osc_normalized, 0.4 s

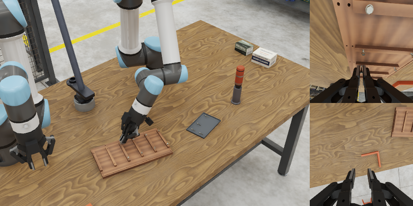R 481 -421 301, 1 0 -100, 27 96 0, 30. L 360 -21 53, -14 -51 -85, 98 -21 -4, 6. Camera 1312 -627 1140, -60 49 -63, 65 76 -2

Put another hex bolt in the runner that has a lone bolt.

[0.000, 0.000, 0.000, 0.000, 0.000, 0.000, 0.30, -0.003, 0.007, -0.005, 0.000, 0.000, 0.000, 0.99]
